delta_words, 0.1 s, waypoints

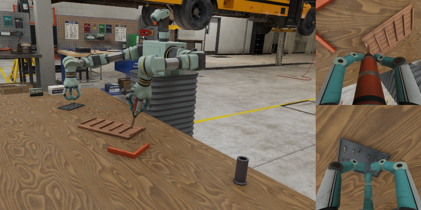R -548 457 1707, 0 100 0, 59 0 81, 14, tips 0 -15 133, 13 7 133, -13 7 133. L -83 354 1174, -22 92 32, -86 -34 38, 27, tips 0 22 145, 18 -9 145, -19 -10 145. Base. Camera 502, 1 27 96, 100 -4 0

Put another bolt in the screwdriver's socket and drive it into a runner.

R up 1 close 1t500500500i499500500m501500500 L up 8 tipaway 0 close 14t498472485i466520471m537519469 B500499500
